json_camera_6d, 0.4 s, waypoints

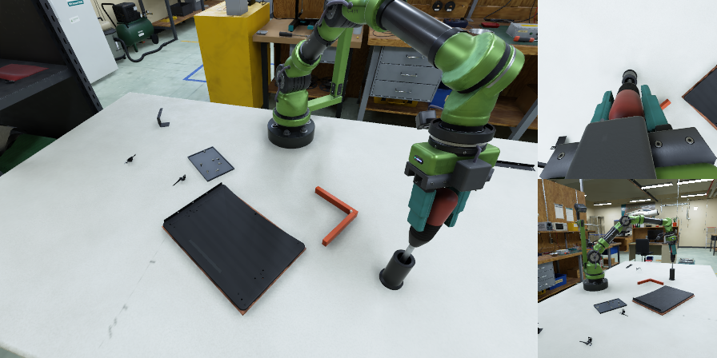R 256 61 406, 6 87 49, -99 12 -9, 41. Camera 542, -2 -73 -69
{"arm": {"position": [0.256, 0.061, 0.406], "rotation": [0.133, 0.484, -0.865, -0.989, 0.117, -0.086], "gripper": 0.041}}

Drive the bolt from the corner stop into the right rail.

{"arm": {"position": [0.255, 0.037, 0.383], "rotation": [0.132, 0.483, -0.866, -0.989, 0.117, -0.086], "gripper": 0.031}}
